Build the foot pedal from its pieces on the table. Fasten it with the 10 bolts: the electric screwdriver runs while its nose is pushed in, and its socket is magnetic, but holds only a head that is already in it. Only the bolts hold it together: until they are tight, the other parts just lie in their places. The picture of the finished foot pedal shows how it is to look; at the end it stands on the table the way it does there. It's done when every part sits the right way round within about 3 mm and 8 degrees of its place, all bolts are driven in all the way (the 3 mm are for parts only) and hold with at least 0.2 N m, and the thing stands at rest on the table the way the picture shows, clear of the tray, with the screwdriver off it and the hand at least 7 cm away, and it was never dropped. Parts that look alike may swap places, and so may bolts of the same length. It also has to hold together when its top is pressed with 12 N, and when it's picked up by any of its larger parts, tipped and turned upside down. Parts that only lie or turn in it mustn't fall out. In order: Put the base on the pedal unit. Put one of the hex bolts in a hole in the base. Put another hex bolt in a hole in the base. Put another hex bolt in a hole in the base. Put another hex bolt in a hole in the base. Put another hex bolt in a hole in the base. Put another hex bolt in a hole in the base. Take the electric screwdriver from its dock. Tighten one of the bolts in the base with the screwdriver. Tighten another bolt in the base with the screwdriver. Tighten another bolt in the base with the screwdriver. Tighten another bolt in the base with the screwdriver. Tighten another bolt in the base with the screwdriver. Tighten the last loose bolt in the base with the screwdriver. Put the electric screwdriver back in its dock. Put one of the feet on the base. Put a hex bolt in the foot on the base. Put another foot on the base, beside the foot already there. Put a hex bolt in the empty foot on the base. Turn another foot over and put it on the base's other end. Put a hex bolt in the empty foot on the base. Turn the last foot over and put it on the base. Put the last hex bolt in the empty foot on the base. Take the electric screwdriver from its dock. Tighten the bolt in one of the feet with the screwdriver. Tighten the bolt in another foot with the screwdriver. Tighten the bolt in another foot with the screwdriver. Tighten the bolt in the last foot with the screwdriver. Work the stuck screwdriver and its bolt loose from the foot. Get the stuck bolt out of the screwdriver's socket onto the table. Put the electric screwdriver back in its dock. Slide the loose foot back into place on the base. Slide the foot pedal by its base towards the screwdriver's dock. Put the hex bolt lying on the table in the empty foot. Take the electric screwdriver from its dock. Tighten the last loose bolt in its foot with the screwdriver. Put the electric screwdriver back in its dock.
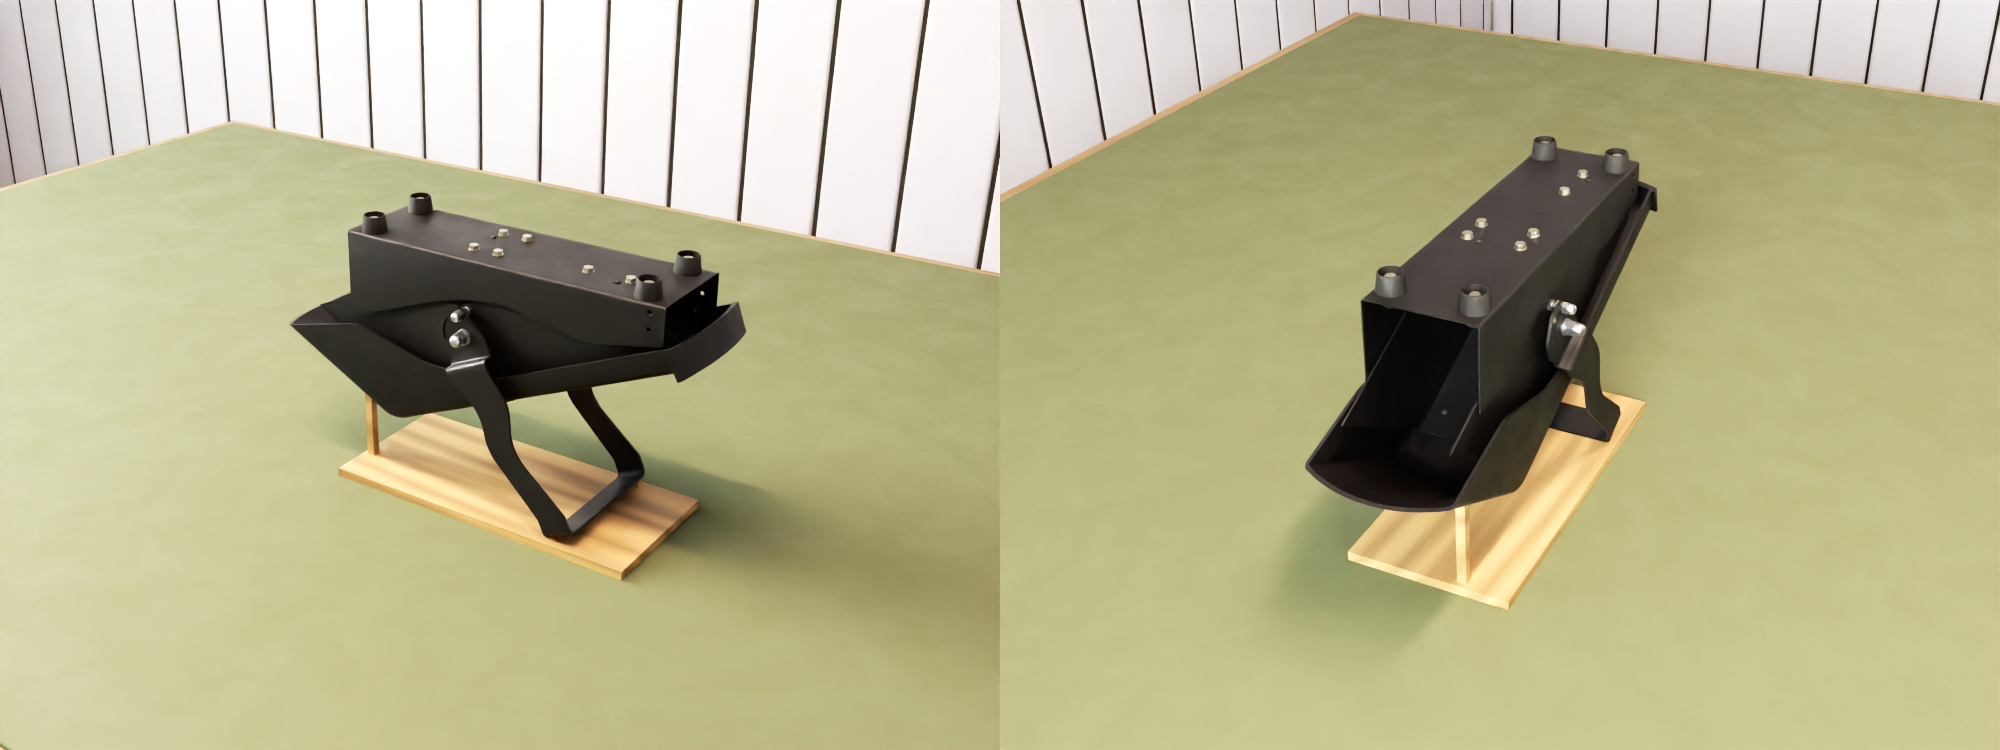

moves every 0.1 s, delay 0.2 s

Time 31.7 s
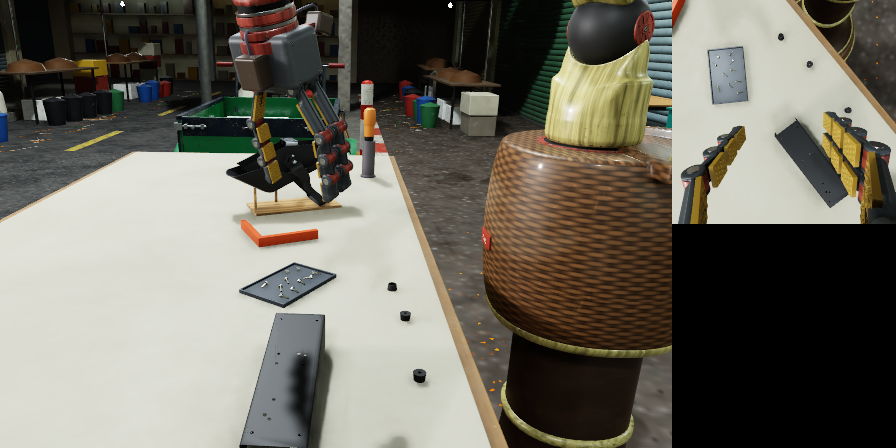C518 R487541419517596522581499441092e550414453

R496534453505478498500
R496534454505479499500
R497533456505480499500
R498530463504482500500
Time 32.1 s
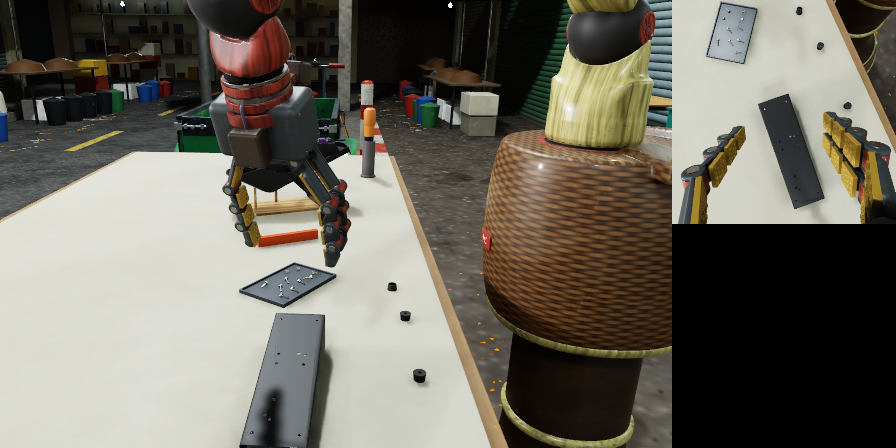C518 R484555399513593534595499468092e545432435

R498526472503486500500
R499521484502491501500
R499514493500495501500
R500506499
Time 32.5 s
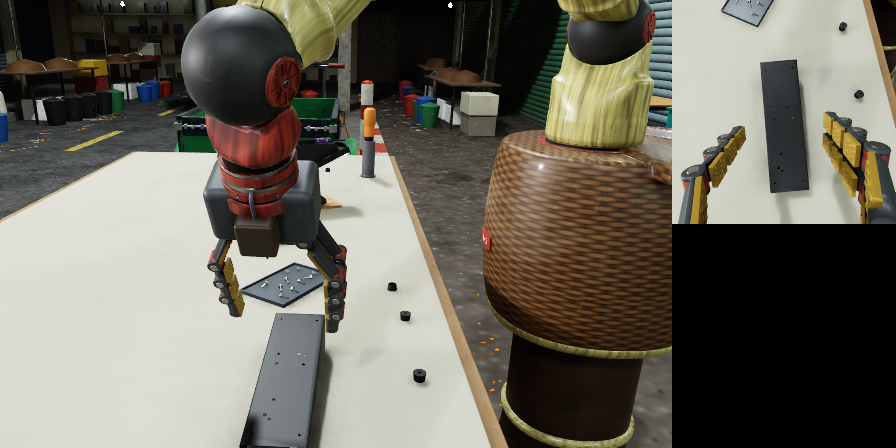C518 R482567384506590543599498490092e544450421

hold
R501499501
hold
hold
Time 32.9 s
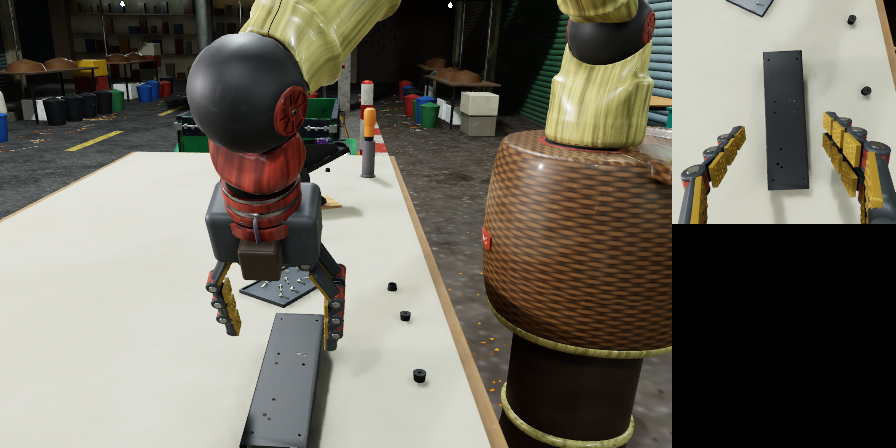C518 R482570382504590543600499493092e544454418

hold
hold
hold
hold
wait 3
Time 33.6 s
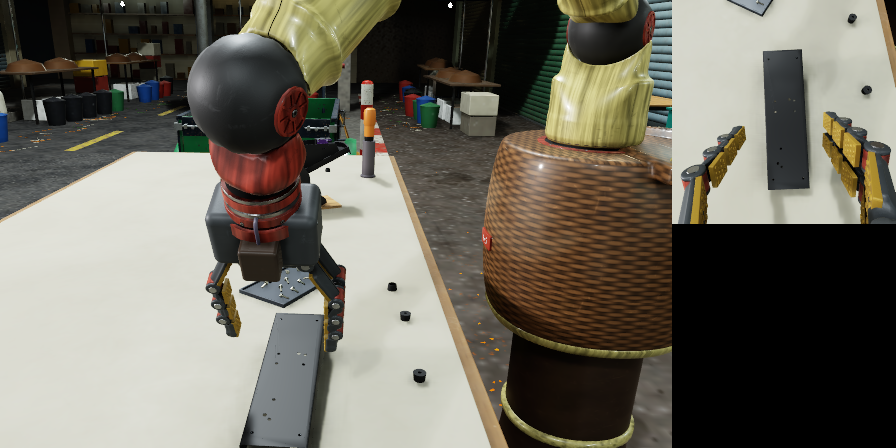C518 R482570382504590542600499493092e544454418

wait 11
R501501502
R502507502500499500500
R503516502
R503523502
R503527502500500500492
R503529502
